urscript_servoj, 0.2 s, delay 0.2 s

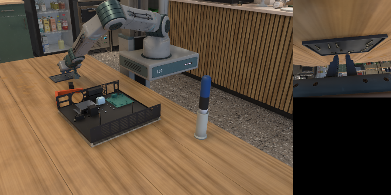R joints 63 72 -56 119 4 1 -94, -250 -405 793, -79 -4 -61, 4 -100 1, 16. Torso joints 501. Base. Camera 1146 -868 1304, -72 54 -43, 59 81 0
servoj([1.0977, 1.2640, -0.9752, 2.0809, 0.0756, 0.0152, -1.6379])
rq_move(218)
set_torso([0.501])
set_base([0.000, 0.000, 0.0000])

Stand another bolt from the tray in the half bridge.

servoj([1.1047, 1.2901, -0.9641, 2.0626, 0.0876, 0.0251, -1.6201])
rq_move(242)
set_base([0.000, 0.000, -0.0004])
